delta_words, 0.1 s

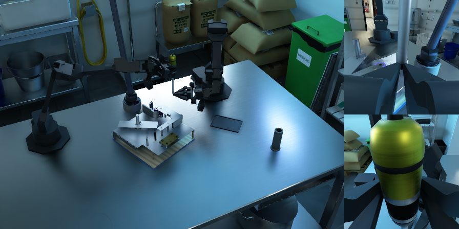R -6 980 1587, 80 31 51, 53 0 -85, 34. L -1 1143 1583, -99 14 2, 2 1 100, 2. Camera 1308, -1 63 78, 100 1 0

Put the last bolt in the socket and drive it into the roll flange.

R right 0 close 5 L open 15
